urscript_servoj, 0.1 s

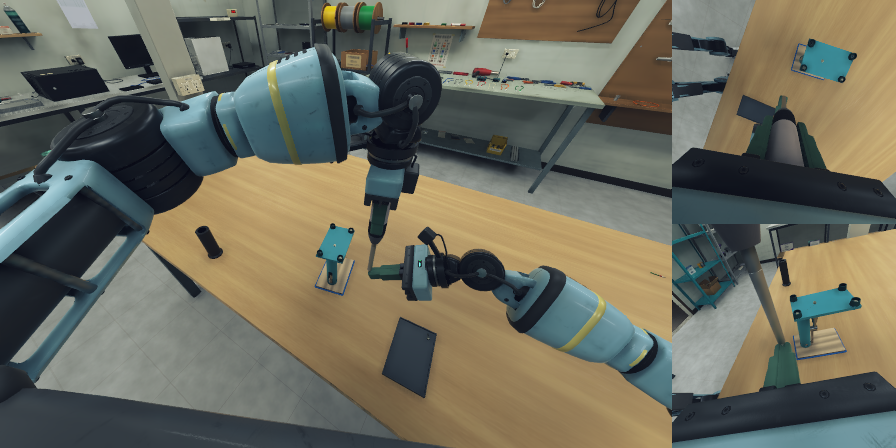R joints 69 45 -64 108 -83 38 -42, 478 -48 164, 16 88 -45, 98 -18 0, 0. L joints 122 5 -83 81 -82 99 -23, 480 -36 327, 0 0 -100, 99 -17 0, 32. Torso joints 446. Base. Camera 173 9 604, 72 8 -69, 11 -99 0
servoj([1.2111, 0.7860, -1.1227, 1.8831, -1.4426, 0.6551, -0.7370]) # right
rq_move(255) # right
servoj([2.1234, 0.0924, -1.4534, 1.4060, -1.4225, 1.7250, -0.4047]) # left
rq_move(181) # left
set_torso([0.446])
set_base([0.000, 0.000, 0.0000])

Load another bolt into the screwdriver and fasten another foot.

servoj([1.2122, 0.7866, -1.1228, 1.8846, -1.4429, 0.6549, -0.7346]) # right
servoj([2.1267, 0.0928, -1.4597, 1.4050, -1.4169, 1.7211, -0.2306]) # left
rq_move(204) # left
